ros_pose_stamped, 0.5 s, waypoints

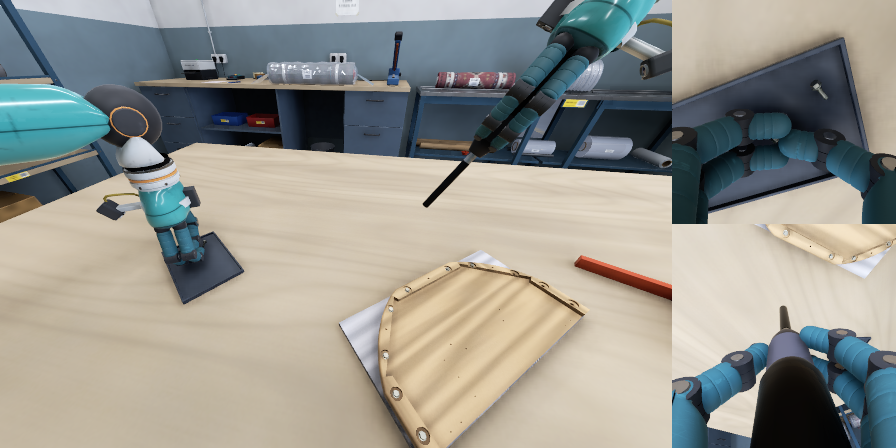R 533 -120 223, -4 46 -89, -92 32 21, 19, tips 0 -17 144, 12 19 146, -12 19 145. L 437 336 7, 0 0 -100, 86 51 0, 0, tips 0 6 128, 12 -4 130, -12 -4 130. Base. Head 12 36. Camera 194 18 298, 79 16 -59, 20 -98 0
right_pose: {position: {x: 0.5326, y: -0.1203, z: 0.2227}, orientation: {x: -0.544, y: 0.805, z: 0.207, w: 0.114}}
right_gripper: {position: 0.0190}
right_thumb: {thumb_x: 0.0000, thumb_y: -0.0172, thumb_z: 0.1444}
right_index: {index_x: 0.0115, index_y: 0.0188, index_z: 0.1463}
right_middle: {middle_x: -0.0115, middle_y: 0.0190, middle_z: 0.1453}
left_pose: {position: {x: 0.4371, y: 0.3363, z: 0.0067}, orientation: {x: 0.495, y: 0.869, z: 0.002, w: 0.000}}
left_gripper: {position: 0.0000}
left_thumb: {thumb_x: 0.0000, thumb_y: 0.0055, thumb_z: 0.1284}
left_index: {index_x: 0.0115, index_y: -0.0040, index_z: 0.1296}
left_middle: {middle_x: -0.0115, middle_y: -0.0039, middle_z: 0.1298}
base: {forward: 0.0000, left: 0.0000, turn_left: 0.000}
head: {pan: 0.205, tilt: 0.629}

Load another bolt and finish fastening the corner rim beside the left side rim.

right_pose: {position: {x: 0.5325, y: -0.1202, z: 0.2233}, orientation: {x: -0.544, y: 0.805, z: 0.207, w: 0.114}}
right_gripper: {position: 0.0045}
right_thumb: {thumb_x: 0.0000, thumb_y: 0.0116, thumb_z: 0.1285}
right_index: {index_x: 0.0115, index_y: -0.0077, index_z: 0.1344}
right_middle: {middle_x: -0.0115, middle_y: -0.0019, middle_z: 0.1366}
left_pose: {position: {x: 0.4365, y: 0.3341, z: 0.0017}, orientation: {x: 0.495, y: 0.869, z: 0.001, w: 0.001}}
left_thumb: {thumb_x: 0.0000, thumb_y: 0.0036, thumb_z: 0.1273}
left_index: {index_x: 0.0115, index_y: -0.0026, index_z: 0.1293}
left_middle: {middle_x: -0.0115, middle_y: -0.0028, middle_z: 0.1293}
base: {forward: -0.0001, left: 0.0000, turn_left: 0.000}
head: {pan: 0.204, tilt: 0.629}
